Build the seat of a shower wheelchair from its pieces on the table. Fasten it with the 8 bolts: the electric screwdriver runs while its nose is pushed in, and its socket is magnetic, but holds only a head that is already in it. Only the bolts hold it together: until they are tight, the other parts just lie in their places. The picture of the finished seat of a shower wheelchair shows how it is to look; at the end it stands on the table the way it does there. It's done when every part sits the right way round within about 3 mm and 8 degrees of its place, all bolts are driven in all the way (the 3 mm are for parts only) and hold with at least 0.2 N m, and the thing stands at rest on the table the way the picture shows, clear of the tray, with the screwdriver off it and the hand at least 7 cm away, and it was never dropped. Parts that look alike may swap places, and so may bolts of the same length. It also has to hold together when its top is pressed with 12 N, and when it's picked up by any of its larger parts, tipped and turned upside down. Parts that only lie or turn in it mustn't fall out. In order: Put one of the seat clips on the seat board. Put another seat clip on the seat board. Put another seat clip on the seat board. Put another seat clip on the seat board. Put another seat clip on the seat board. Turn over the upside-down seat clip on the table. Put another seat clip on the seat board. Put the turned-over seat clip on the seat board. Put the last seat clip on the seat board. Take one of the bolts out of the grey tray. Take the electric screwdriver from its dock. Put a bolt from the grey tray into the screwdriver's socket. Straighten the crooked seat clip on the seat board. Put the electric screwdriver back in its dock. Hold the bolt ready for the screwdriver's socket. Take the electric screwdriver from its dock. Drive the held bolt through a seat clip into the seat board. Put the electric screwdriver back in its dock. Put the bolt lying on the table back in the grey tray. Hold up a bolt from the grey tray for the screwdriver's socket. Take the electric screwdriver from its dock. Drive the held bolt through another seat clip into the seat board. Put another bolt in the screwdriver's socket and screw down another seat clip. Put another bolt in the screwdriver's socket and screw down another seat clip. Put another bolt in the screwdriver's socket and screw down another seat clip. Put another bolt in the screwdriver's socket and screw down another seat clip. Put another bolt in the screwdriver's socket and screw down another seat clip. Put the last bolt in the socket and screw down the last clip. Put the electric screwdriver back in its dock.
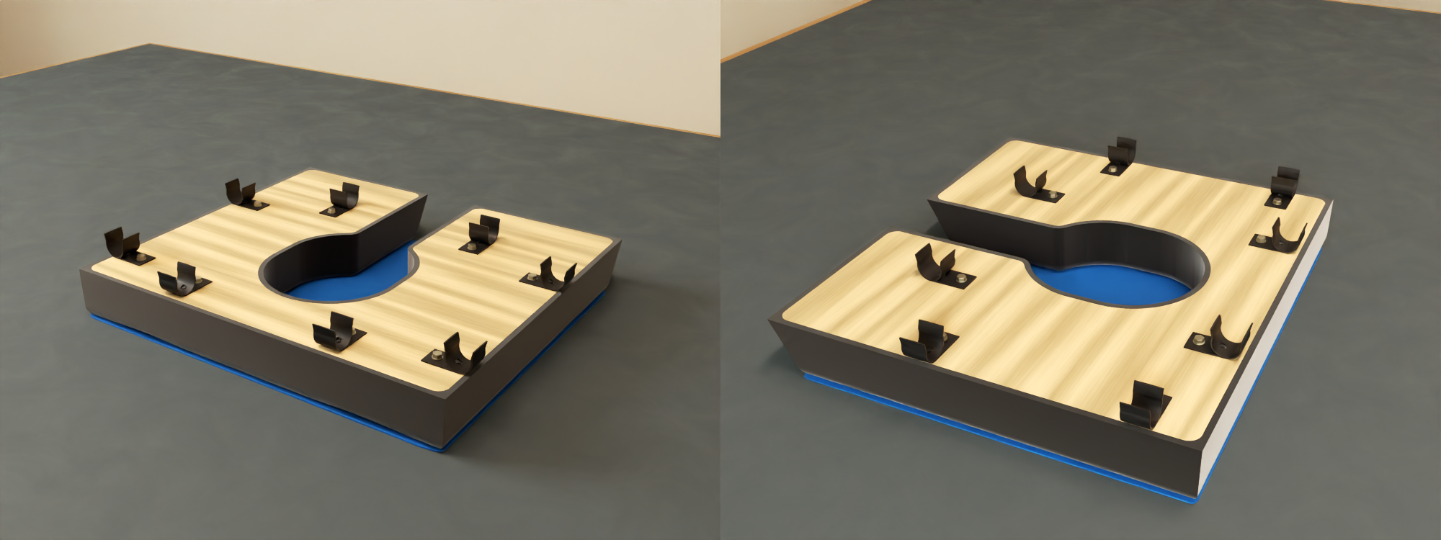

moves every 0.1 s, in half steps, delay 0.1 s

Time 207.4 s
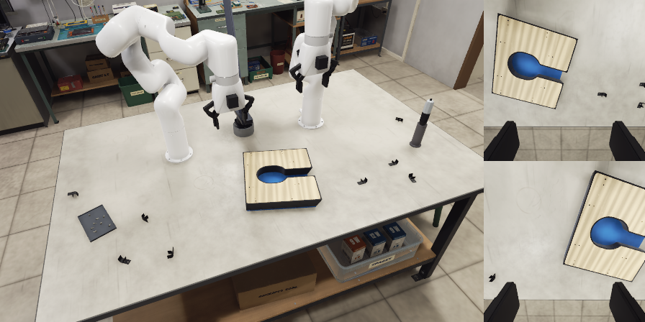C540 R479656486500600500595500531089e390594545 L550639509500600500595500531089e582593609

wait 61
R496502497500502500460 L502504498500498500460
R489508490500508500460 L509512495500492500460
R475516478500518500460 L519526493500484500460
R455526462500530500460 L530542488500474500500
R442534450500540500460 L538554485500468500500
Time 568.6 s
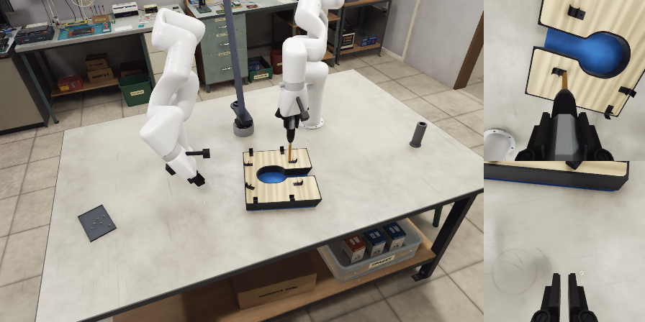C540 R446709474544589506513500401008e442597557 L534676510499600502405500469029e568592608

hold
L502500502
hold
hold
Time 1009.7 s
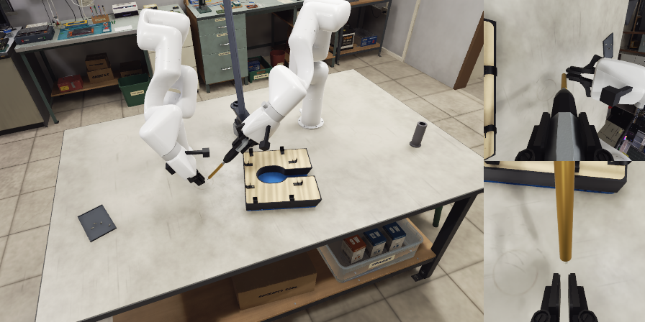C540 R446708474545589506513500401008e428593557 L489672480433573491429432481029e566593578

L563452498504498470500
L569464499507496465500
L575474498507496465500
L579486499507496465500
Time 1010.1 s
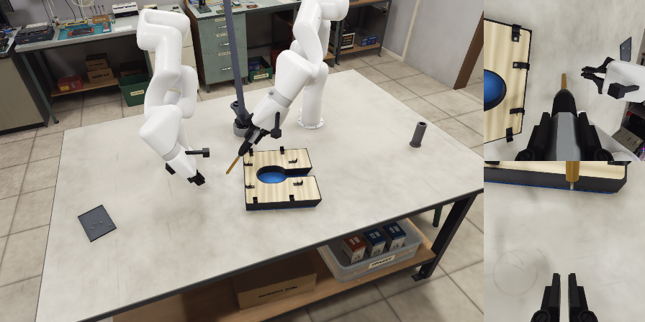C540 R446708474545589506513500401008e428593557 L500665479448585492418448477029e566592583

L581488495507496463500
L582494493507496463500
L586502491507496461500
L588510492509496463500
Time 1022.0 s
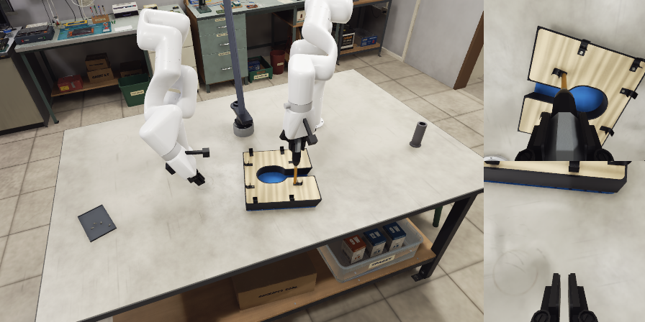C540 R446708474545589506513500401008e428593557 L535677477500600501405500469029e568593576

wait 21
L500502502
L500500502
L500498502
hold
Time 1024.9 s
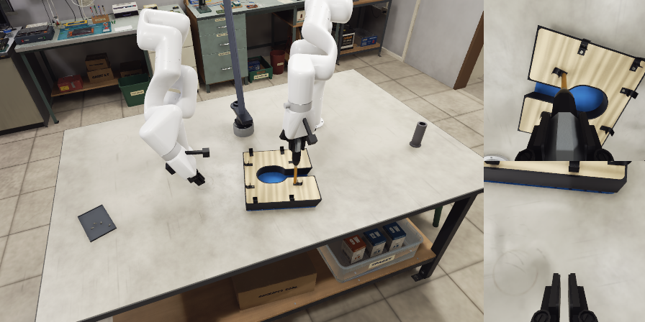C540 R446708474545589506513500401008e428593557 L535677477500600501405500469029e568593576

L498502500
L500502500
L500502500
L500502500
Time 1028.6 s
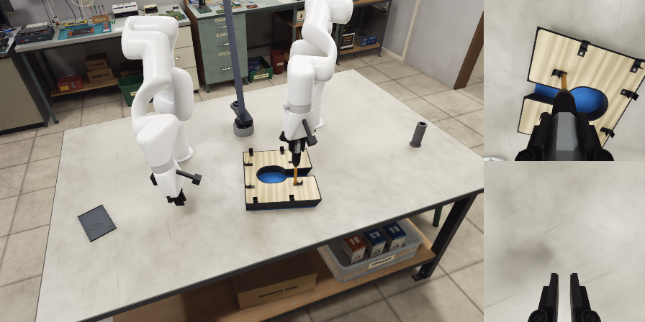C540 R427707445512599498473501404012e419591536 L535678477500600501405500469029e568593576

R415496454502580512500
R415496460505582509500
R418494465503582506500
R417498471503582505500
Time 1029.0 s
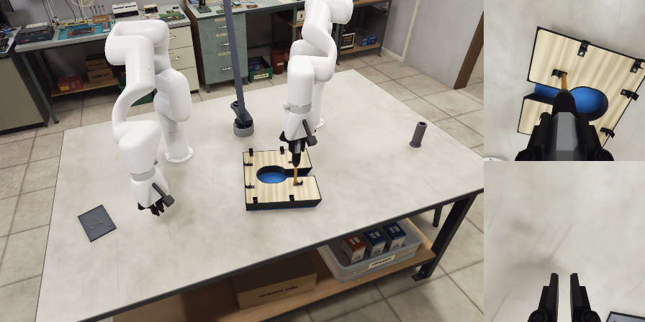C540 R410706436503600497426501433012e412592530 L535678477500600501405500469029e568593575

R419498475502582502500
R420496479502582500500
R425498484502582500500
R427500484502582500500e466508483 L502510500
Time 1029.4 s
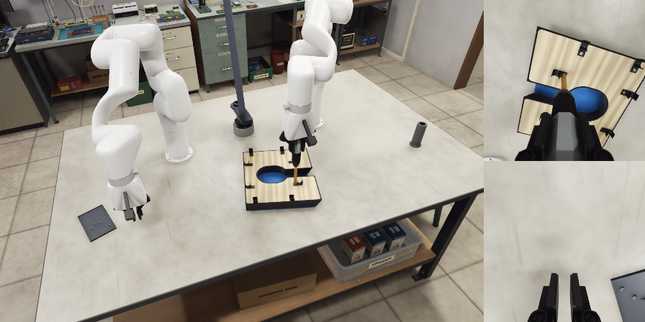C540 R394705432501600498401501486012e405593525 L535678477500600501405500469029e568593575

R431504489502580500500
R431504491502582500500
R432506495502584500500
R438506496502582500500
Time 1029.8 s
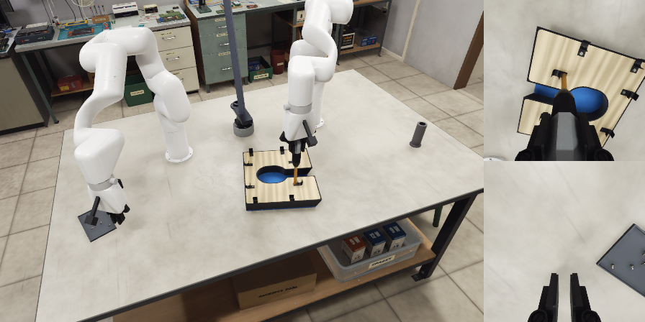C540 R378707430500600500413500549012e399595522 L535678477500600501405500469029e568593575

R442506498502582500500
R445510503502582500500 L502510502
R444514509500584498500
R454514510500582498500
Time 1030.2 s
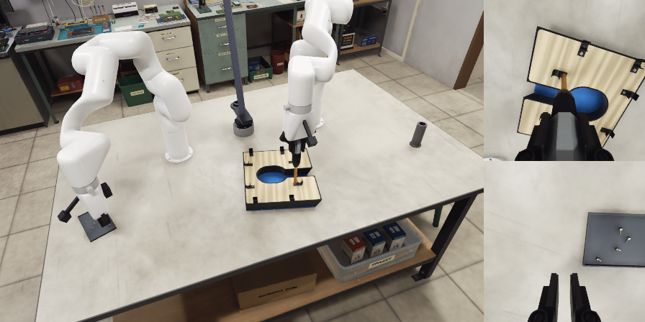C540 R368708431501600501448500586012e396597519 L535678477500600501405500469029e568593575

R460512511500580500500
R466514512500582498500e488504498
R471516518500582498500 L502508500
R474518525500584498500
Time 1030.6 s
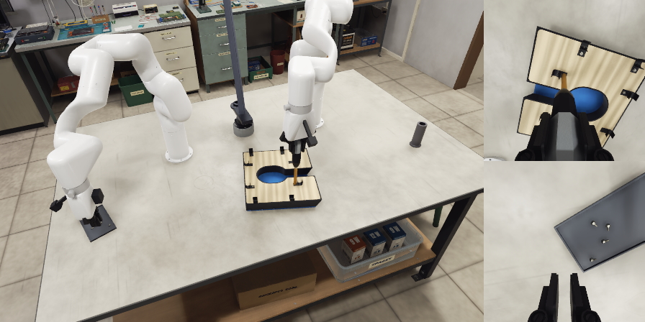C540 R361711433502600501504499600012e394598519 L535679477500600501405500469029e568593575

R487516524500582498500
R488518529498582498500 L502508502
R489522533498582498500
R487522533498580498500 L502510502
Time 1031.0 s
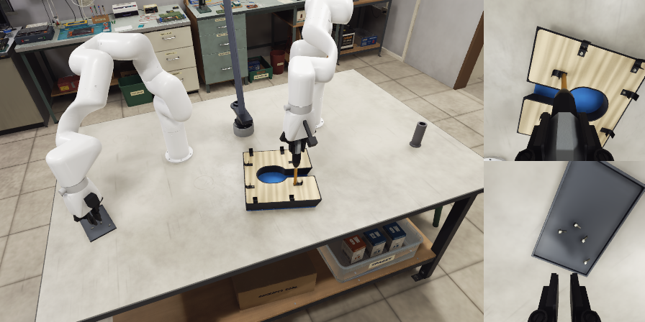C540 R358715439503600499558499581012e395597520 L535679477500600501405500469029e568593575

R488524531498578498500
R490530527498568500500
R495536520498548500500
R501536510500524500500 L500510502
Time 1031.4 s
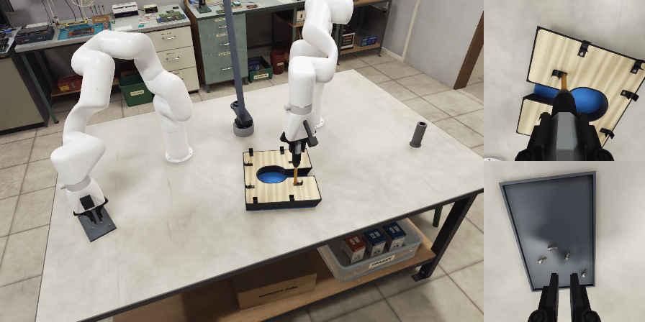C540 R356721444503600496589499546012e395597520 L535679477499600501405500469029e568593575

R502528502
L500510502
hold
hold
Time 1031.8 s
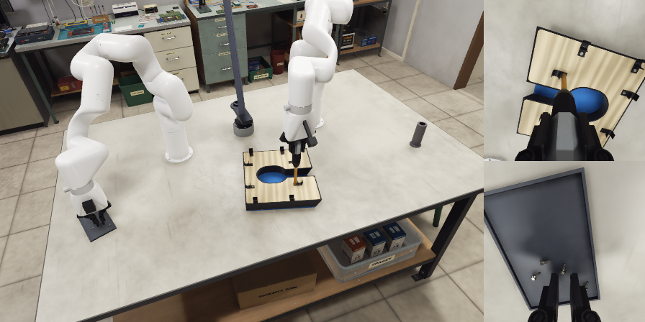C540 R356724444503600496590499543012e394598518 L535679477500600501405500469029e568593575

R500500500
hold
hold
hold
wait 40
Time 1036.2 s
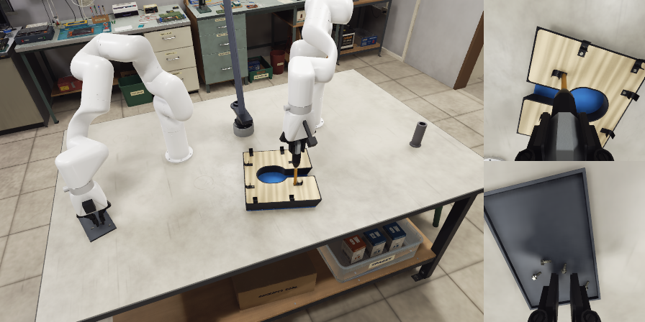C540 R356724444503600496590499543012e394598518 L535679477500600501405500469029e568593575

hold
hold
hold
hold
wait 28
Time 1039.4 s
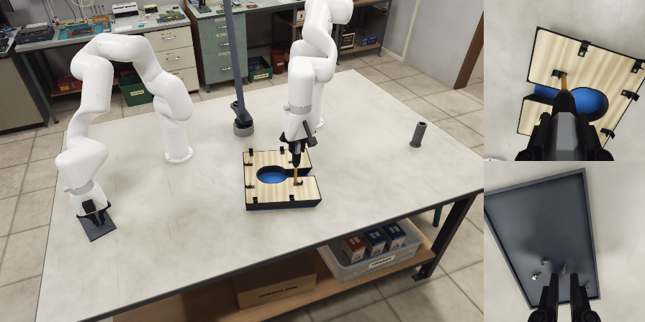C540 R356724444503600496590499543012e394598518 L535679477500600501405500469029e568593575

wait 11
R500504500
R500510500e490504501
R500512500
R500508500498502500500
R500506498
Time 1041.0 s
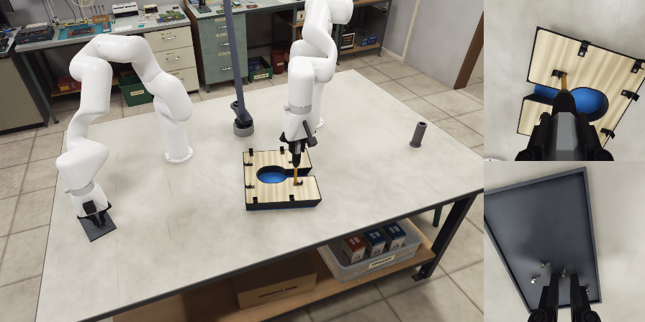C540 R357726444503600496590499543012e393599518 L535679477500600501405500469029e568593575

R500508502500500500500
R500506500
R500504498
hold
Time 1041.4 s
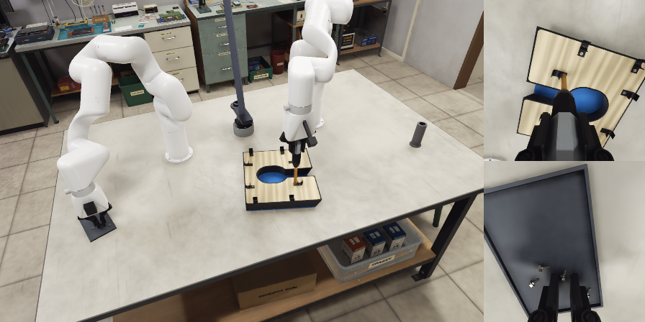C540 R357727444503600496590499543012e392599517 L535679477500600501405500469029e568593575

hold
R500500498500500500497
hold
hold
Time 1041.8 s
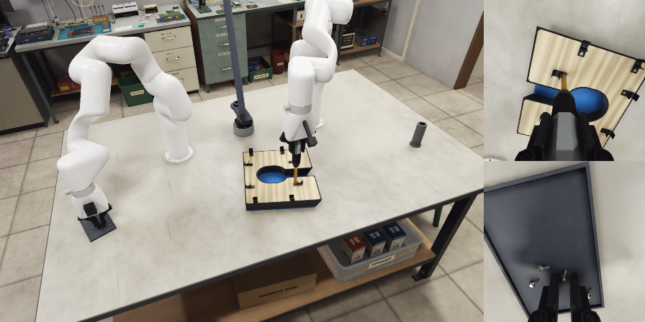C540 R357728444503600496590499543008e392599517 L535679477500600501405500469029e568593575

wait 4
R500500500500500500503
R500500500500500500503
R500500500500500500503
R500500500500500500496
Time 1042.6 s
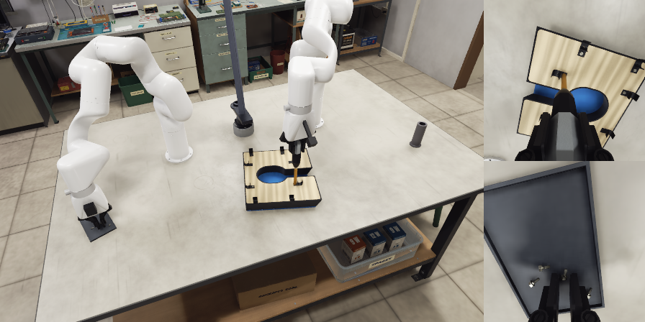C540 R357728444503600496590499543011e392599517 L535679477500600501405500469029e568593575

hold
hold
hold
hold
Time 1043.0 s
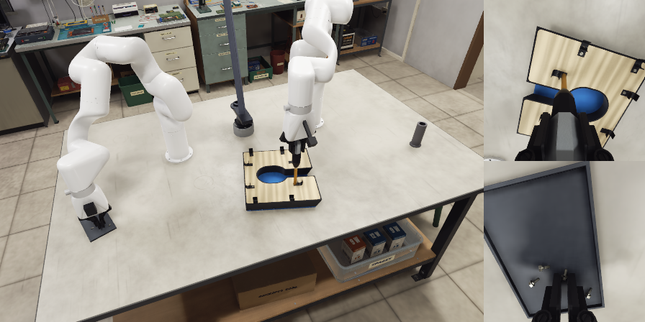C540 R357728444503600496590499543006e392599517 L535679477500600501405500469029e568593575

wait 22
R500498502
R497490504500502500500
R493480509500504500500
R480476528500510500500
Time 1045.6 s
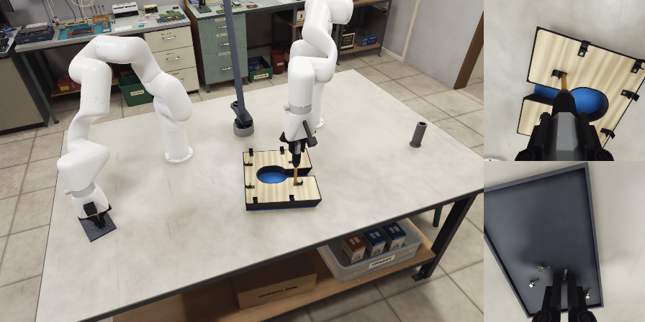C540 R356726444503600496591499542006e393598518 L535679477500600501405500469029e568593575

R467482548500516500500
R465496552500516500500
R475508537500512500500
R487516520
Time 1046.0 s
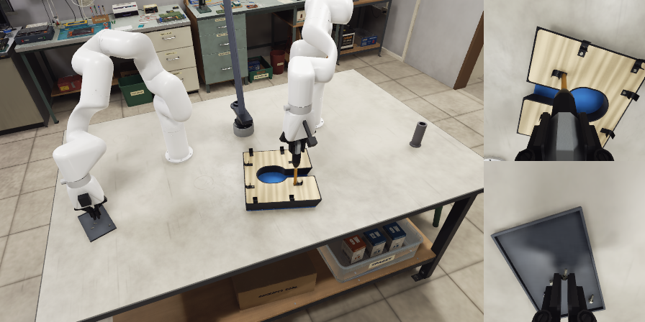C540 R351724453502600495594499533006e394596522 L535679477500600501405500469029e568593575

R493512505
R502510498
R502508500
R502506498
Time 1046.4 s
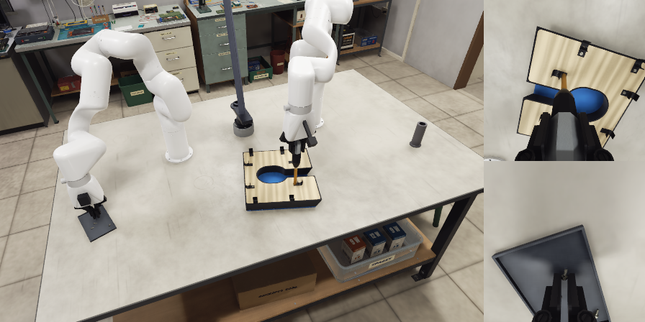C540 R349726454502600495595499531006e393597521 L535679477500600501405500469029e568593575

R502508500
R500504498
R498504500500500500505
hold
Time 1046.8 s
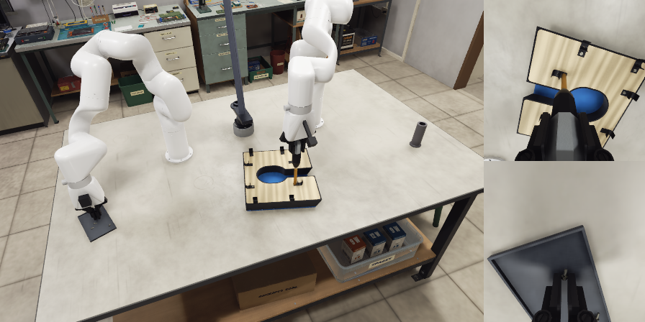C540 R350727454502600495595500532006e393597521 L535679477500600501405500469029e568593575

hold
hold
hold
hold
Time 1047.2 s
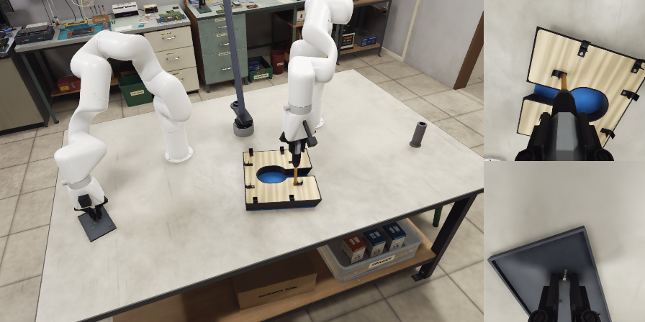C540 R350728454502600495595500532012e393597520 L535679477500600501405500469029e568593575

hold
hold
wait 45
R500498500
R500486500500496500500
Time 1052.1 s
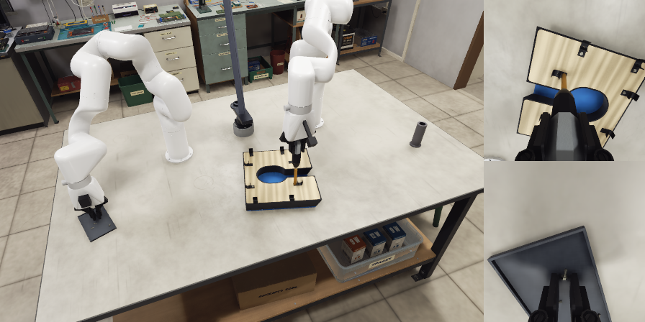C540 R350728454502600495595500532012e393597521 L535679477500600501405500469029e568593575

R502472498500486500503
R503468494500462500500
R505472493500438500500
R505474491500424500494
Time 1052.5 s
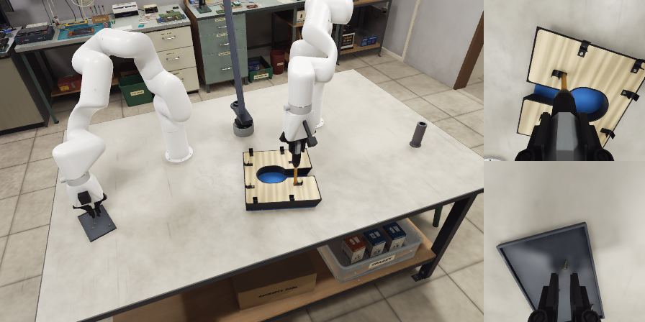C540 R350723454503600496588500548015e395596523 L535679477500600501405500469029e568593575

R505470491500420500500
R507476491500418498500
R503480490500416500500
R503484490500416500500
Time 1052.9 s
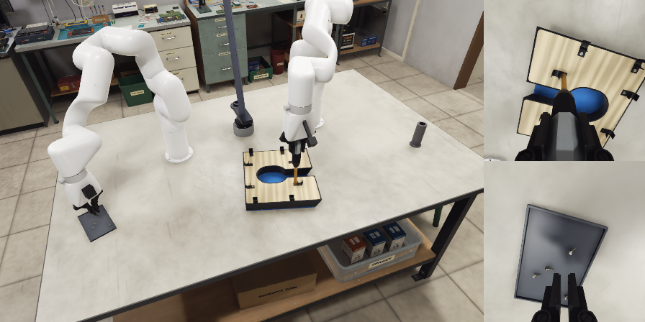C540 R351717452505600497548500588008e396595525 L535679477500600501405500469029e568593575

R507490491502414500500
R505502491502418500500e484506498
R507516491500420498500
R504528488500428498500
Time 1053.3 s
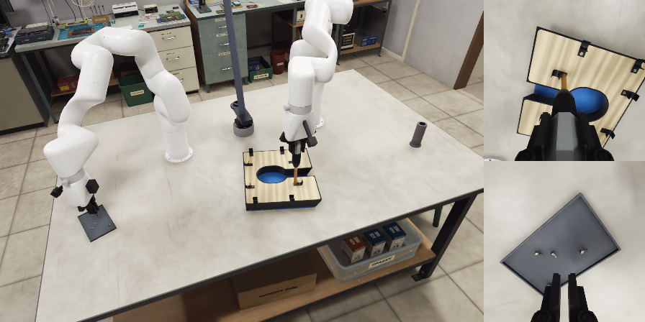C540 R353717450506600502482499598008e393596524 L535679477500600501405500469029e568593575

R504536488500442500500
R505538493500466500500
R500530498
R498516500
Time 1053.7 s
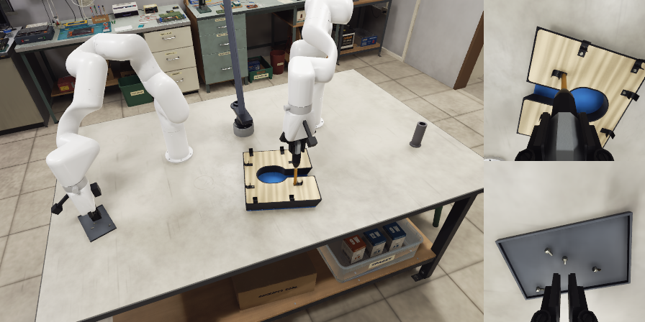C540 R353723448505600503456499590008e389599520 L535679477500600501405500469029e568593575

hold
hold
R500500500
hold
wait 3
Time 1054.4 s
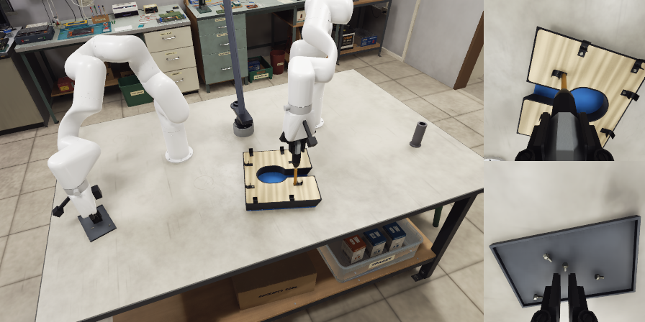C540 R353725448505600503456500590008e388599520 L535679477500600501405500469029e568593575

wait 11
R500504502500502500500
R502506502500506500500
R502510502500508500500
R502510500500506500500
R500512502500504500500
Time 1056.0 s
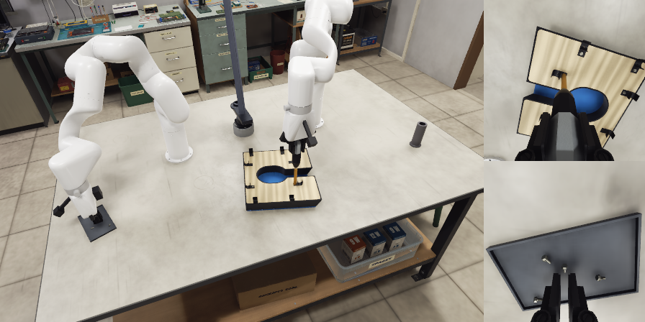C540 R353726448505600503460500592008e388599519 L535679477500600501405500469029e568593575

R500510500
R500508500
R500508500
hold
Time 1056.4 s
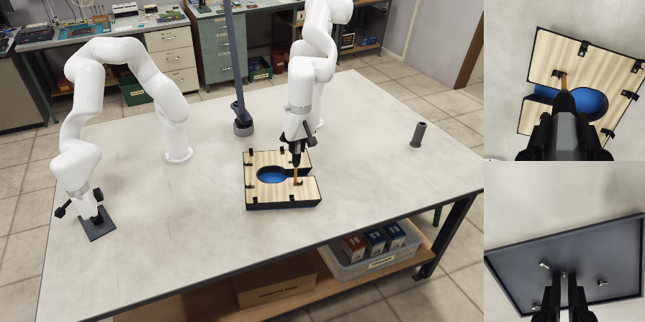C540 R353728449505600502461500592008e387600519 L535679477500600501405500469029e568593575

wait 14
R500504500500500500497
hold
hold
hold
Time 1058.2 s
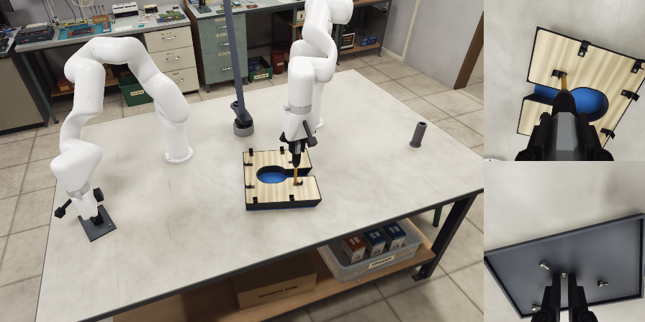C540 R353728448505600502461500592002e387600519 L535679477500600501405500469029e568593575

R502498502
hold
R500504502
hold
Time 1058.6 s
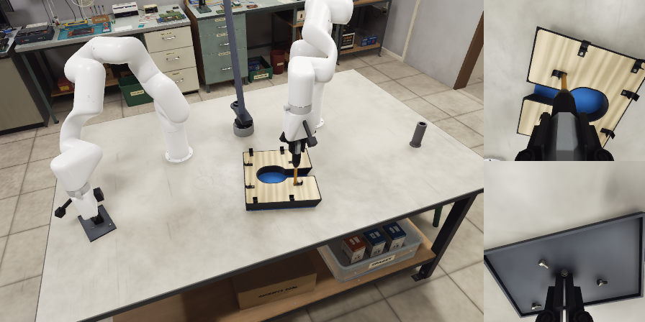C540 R353728449505600502461500592002e387600519 L535679477500600501405500469029e568593575

R500504500
hold
hold
hold
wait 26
